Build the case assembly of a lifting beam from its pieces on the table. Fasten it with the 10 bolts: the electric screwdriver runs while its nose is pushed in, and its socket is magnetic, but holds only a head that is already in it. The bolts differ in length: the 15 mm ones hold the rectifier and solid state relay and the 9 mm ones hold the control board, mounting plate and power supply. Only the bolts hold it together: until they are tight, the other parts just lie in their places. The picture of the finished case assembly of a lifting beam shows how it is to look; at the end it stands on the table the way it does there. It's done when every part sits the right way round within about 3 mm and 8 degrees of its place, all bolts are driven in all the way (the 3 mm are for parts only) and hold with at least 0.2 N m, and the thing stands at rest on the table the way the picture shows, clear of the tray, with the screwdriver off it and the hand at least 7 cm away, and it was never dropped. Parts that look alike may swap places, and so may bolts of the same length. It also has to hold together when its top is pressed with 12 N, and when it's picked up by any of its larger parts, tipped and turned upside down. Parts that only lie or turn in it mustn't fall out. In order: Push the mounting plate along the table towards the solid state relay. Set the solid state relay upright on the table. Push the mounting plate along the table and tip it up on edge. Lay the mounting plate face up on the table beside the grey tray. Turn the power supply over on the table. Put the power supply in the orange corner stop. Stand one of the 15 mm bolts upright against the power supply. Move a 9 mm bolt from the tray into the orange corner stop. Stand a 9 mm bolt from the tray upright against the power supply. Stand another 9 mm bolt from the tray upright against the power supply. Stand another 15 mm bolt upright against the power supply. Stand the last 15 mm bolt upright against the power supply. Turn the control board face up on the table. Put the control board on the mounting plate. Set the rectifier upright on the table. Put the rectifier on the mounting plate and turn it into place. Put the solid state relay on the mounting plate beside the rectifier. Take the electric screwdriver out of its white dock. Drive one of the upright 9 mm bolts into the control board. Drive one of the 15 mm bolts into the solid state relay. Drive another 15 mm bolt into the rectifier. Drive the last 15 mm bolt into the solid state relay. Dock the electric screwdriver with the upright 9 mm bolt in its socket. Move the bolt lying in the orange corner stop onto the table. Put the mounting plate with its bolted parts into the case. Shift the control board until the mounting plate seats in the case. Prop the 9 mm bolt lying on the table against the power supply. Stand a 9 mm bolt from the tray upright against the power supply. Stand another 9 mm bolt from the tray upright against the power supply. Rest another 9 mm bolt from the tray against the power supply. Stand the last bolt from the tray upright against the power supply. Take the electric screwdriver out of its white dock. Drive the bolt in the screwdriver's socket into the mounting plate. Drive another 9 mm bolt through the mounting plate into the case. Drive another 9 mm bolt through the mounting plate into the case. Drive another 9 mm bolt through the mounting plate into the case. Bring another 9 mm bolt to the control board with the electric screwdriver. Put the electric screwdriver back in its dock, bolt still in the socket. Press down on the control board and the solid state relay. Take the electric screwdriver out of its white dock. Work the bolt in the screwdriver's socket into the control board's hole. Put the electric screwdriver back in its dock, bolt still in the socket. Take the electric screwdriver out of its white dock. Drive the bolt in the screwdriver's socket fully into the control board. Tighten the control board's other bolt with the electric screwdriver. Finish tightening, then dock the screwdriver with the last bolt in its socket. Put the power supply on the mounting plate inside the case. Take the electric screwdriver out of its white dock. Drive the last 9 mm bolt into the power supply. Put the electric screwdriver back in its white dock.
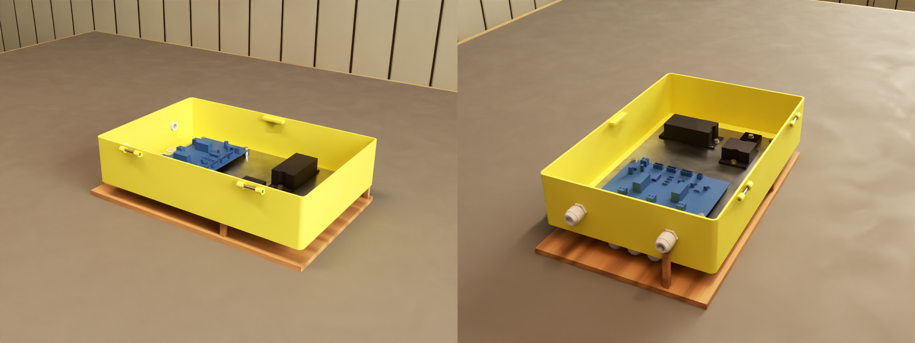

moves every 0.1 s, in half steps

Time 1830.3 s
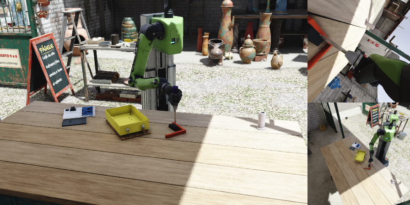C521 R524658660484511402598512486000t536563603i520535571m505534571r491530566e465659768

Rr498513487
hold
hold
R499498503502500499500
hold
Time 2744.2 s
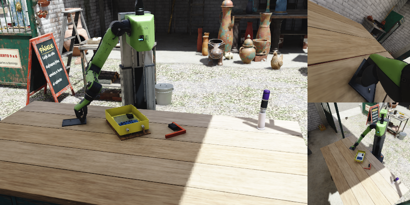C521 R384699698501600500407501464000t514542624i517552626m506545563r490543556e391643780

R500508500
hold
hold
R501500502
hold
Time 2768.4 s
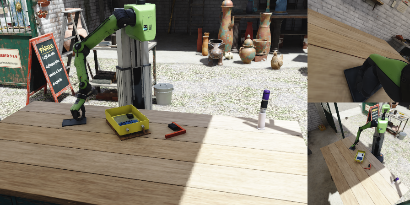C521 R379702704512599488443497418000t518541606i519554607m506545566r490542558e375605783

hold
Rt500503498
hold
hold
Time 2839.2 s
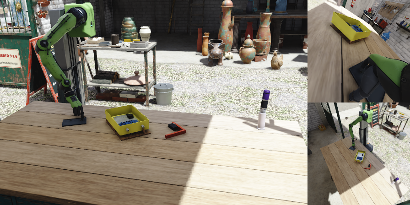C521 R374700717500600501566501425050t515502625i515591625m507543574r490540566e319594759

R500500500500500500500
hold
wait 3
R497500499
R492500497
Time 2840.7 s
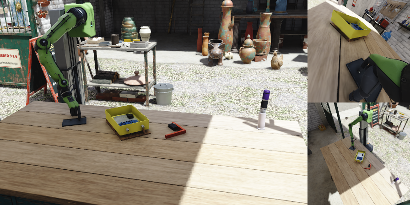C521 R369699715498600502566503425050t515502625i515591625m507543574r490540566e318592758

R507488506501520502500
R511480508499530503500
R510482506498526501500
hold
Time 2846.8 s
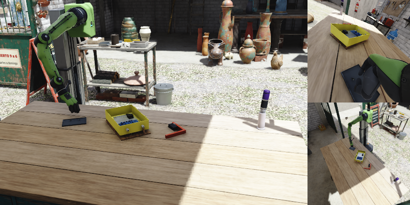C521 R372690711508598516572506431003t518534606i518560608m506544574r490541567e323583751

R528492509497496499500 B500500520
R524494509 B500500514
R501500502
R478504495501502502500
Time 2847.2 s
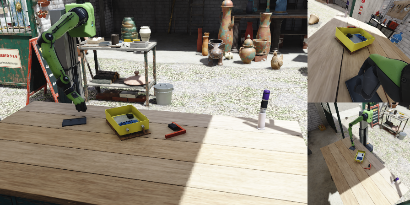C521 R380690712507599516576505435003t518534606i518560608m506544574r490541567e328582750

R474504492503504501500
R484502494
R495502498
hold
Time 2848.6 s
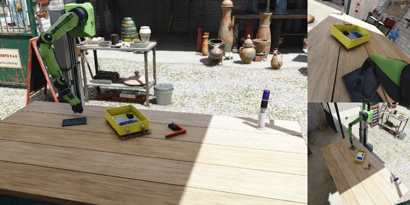C521 R375691710507598516571506430003t518534606i518560608m506544574r490541567e327583751

R478518491498522501500
R480526496497522499500
R484534499496518495500
R489534501494512496500
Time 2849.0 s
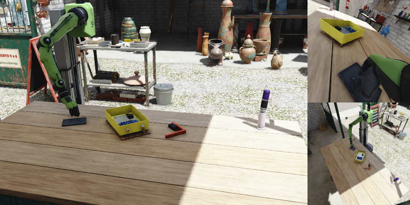C521 R372697709511599513561503421003t518534606i518560608m506544574r490541567e324589754

R495530503495506498500
R499524503495504498500
R501520502
R501512502
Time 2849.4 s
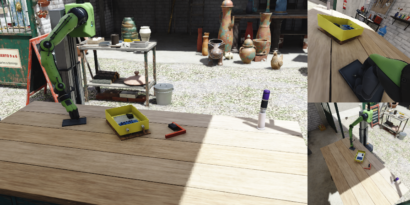C521 R371701709512599509559500419003t518534606i518560608m506544574r490541567e324596759

R501506502499500498500
hold
hold
hold
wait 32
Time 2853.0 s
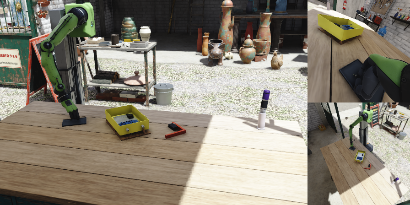C521 R372702709513599509559500419003t518534606i518560608m506544574r490541567e324597759

R504500500
R506500499
R509504500497502499500
R510508502
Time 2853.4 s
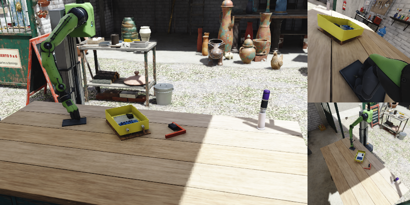C521 R373703709514599508558499419003t518534606i518560608m506544574r490541567e324598760

R510510502497502499500
R509508500497502499500
R511508499497502499500
R510508502
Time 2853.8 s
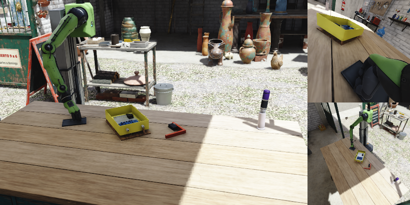C521 R375704709514599507557497418003t518534606i518560608m506544574r490541567e325601761

R505508502499502498500
R503508501
R500508500498502501500
R500510500
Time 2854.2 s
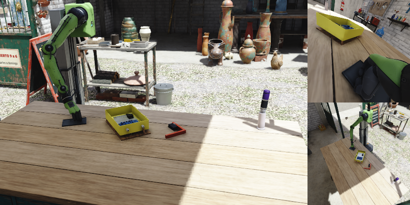C521 R376705709515599506556496418003t518534606i518560608m506544574r490541567e326603762

hold
R500510500
Rt500499502
hold
Rt500498502
Rt500499501
Rt500502500i500497499m500500499r500500499
Rt501504499i501495498m500500497r500500497
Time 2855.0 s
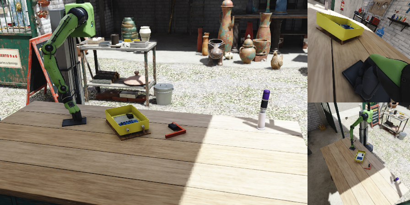C521 R375705709514599506556497418002t518535605i518560608m506544574r490541566e326602762

R502510499499500498500t501505498i501494497
R501510497t501505498i501496498m500500497r500500497
Rm500500497r500500497
R501502497500500500500t500504500i500498500m500500497r500500497
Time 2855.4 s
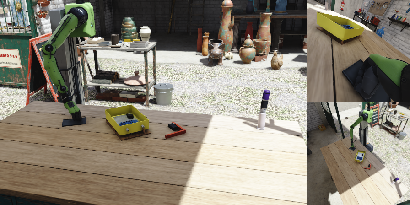C521 R375705710515599506556497418000t519539604i519554605m506544569r490541562e326603762

Rm500500497r500500497
Rt500503500i500498500m500500497r500500497
Rt500504499i501497499m500500497
Rm500500497r500501497
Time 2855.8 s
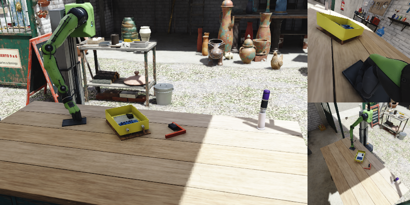C521 R375705710514599506557497418000t518541605i519554606m506544565r490541558e325602762

hold
Rt500502499i500497499r500500499
R503506496499502498500t500501500i500499500m500500501r500499501
R502510495499504498500t499499501i499501501m500500510r500499509
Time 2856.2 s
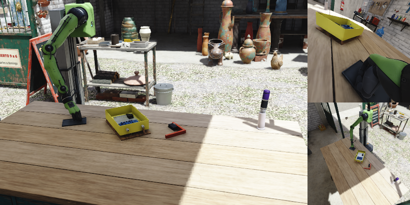C521 R376705709515599506556496417000t518541605i519554607m506544565r490541558e326603762

Rt500501500i500499500m500500508r500499507
Rt500504499i500496499m500500502r500501502
Rm500500497r500500497
Rr500500497
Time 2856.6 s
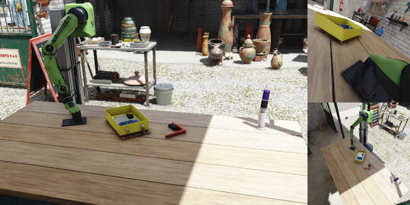C521 R376705709515599505555496417000t518540605i519554607m506543569r490540561e326603762

Ri501496498m500500497r500500497
Rm500500497r500501497
Rm500500497
Rm500500497r500501498
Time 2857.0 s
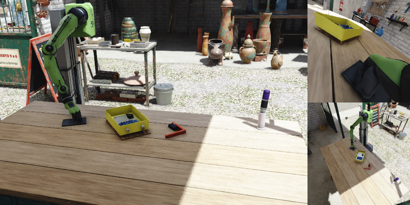C521 R376705709515599505555496417000t518540605i519554607m506543565r490541558e326603762

Rr500501498
Rm500501498
Rr500501499
R499508498m500501499
hold
R499506498
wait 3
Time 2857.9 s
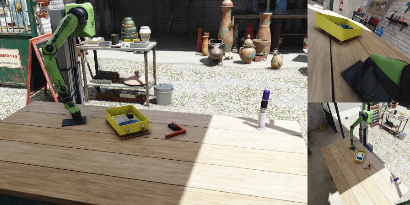C521 R376705709515599505555496417000t518540605i519554607m506545563r490543556e326603762

R500504500
R500502500
R500500500
R498498501
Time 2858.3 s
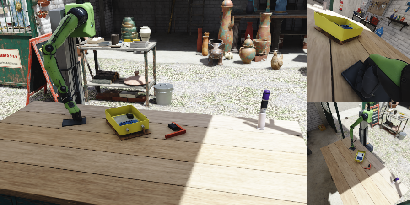C521 R376705709515599506555496417000t518541605i519554607m506545563r490543556e326603762

R498496501501500502500t500505498
R500496500
Ri501495498
hold
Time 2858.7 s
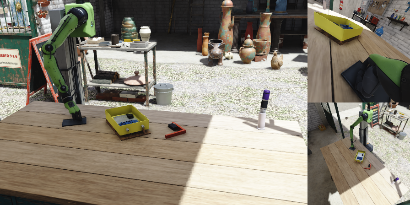C521 R376705709515599506555497417000t518541605i520554607m506545563r490543556e326602762

hold
hold
Ri500496497
R500496500500498500500t501504498
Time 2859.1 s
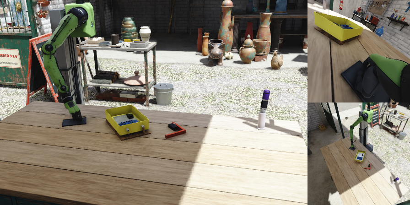C521 R376705709515599506555497417000t517541606i519553607m506545563r490543556e326602762

R500492500t501503499i500497498
R500488500
R501488502503500501500m500500501
R501492502i500498498r500500501
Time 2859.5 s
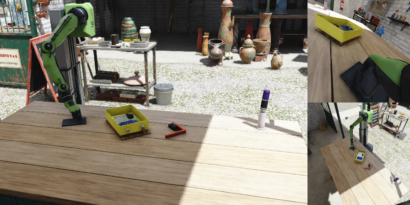C521 R376703709514599507556498417000t518541606i519554607m506545563r490543556e325599760

Rt500502499m500500502
hold
Rr500499501
Rm500500501
hold
Rr500500501
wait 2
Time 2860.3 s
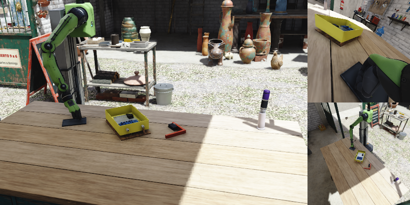C521 R376702709514599507556498417000t518541606i519554607m506544566r490542559e325599760

Rm500500501
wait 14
Ri500498499
hold
hold
hold
hold
hold
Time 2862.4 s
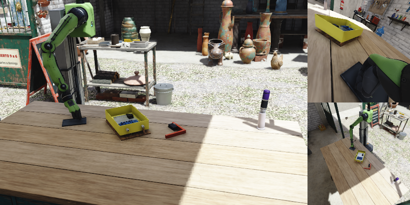C521 R376702709514599507556498417000t518541606i519554607m506544566r490542559e325599760

R500496500
R500488500
R500478500504498503500
R500466500504498505500
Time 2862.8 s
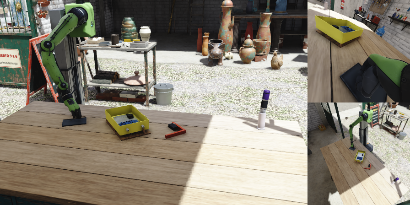C521 R376699709513599509557500417000t518541606i519554607m506544566r490542559e325596758

R500456500508500507500
R500446500510500511500
R500444500513500514500
R501450502518498514500
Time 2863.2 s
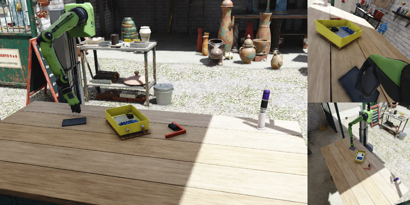C521 R375689709505599516556510418000t518541606i519554607m506544566r490542559e328580749

R501460502520496510500
R503468501526490503500
R500470500529486495500
R497468499528484489500
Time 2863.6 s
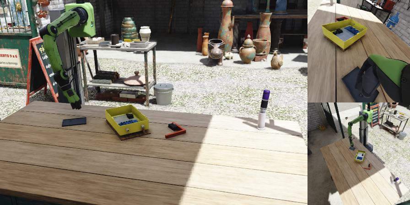C521 R375682709502594534562525426000t518541606i519554607m506544566r490542559e337570743

R498466501526484485500
R500464500523486487500
R500464500519488489500
R502468499515492490500
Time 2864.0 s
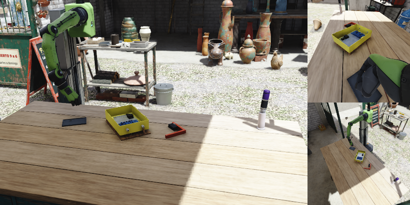C521 R375675710506587548571530436000t518541606i519554607m506544566r490542559e338570743

R500474500512494492500
R499486503506496495500
hold
hold
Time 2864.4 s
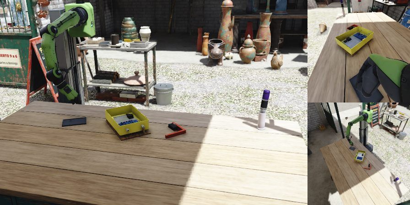C521 R375672710508585552573530439000t518541606i519554607m506544566r490542559e338570743

R500498500
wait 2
B500500498
R490500498500502500500 B500500487
R468504493500506500500 B500500471
R440506491502510499500 B500500457
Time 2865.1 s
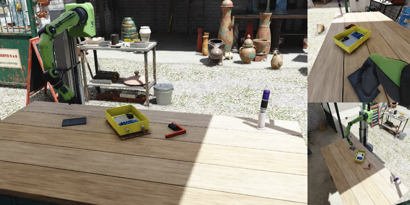C521 R367672709510585552570531436000t518541606i519554607m506544566r490542559e332571744

R434506491502510499500 B500500456
R462502498 B500500467
R514498502500498500500 B501500486
R559494503498492501500 B505500498
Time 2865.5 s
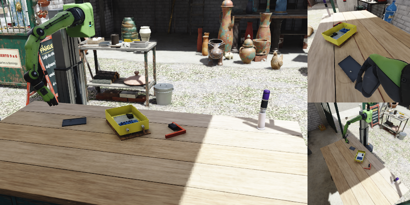C521 R344673707518584550561531427000t518541606i519554607m506544566r490542559e317573748

R570494502499490503500 B511500502
R548496504499492503500 B519500501
R523498502 B527500501
Ri501497499 B535500500
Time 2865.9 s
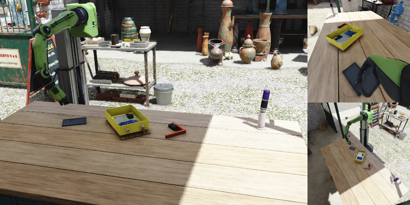C521 R361672706514585551565531430000t518541606i519554607m506544566r490542559e329570744

B542500500
B548500500
B553500500
B559500500
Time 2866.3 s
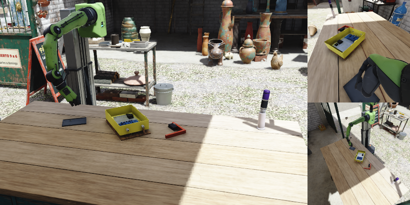C521 R380672701514585551565531430000t518541606i520554608m506545566r490542559e347570738

B564500500
B568500500
B571500500
B573500500
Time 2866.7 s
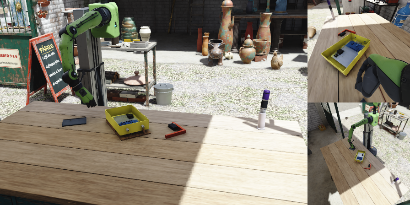C521 R407672694514585551565531430000t518541606i520554608m506545566r490542559e374570731

B575500500
B576500500
B576500500
B575500500
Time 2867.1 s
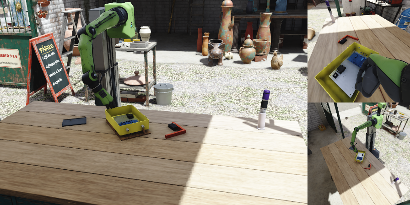C521 R437672685514585551565531430000t518541606i520554608m506545566r490542559e404570722

B573500500
B571500500
B569500500
B564500500
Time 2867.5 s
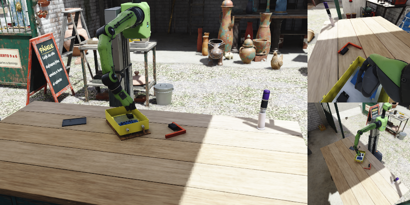C521 R466672677514585551565531430000t518541606i520554608m506545566r490542559e433570714

B560500500
B555500500
B549500500
B542500500
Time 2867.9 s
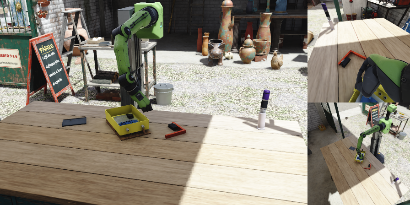C521 R488672671514585551565531430000t518541606i520554608m506545566r490542559e455570708

B536500500
B529500499
B521500499
B514500500
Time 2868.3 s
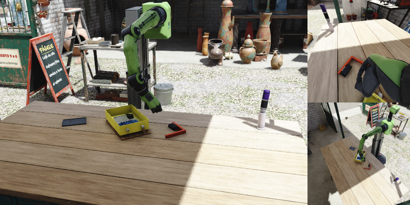C521 R500672667514585551565531430000t518541606i520554608m506545566r490542559e467570705

B506500500
R491498500 B501500491
R472500498500504500500 B499500477
R450504497502508499500 B500500466
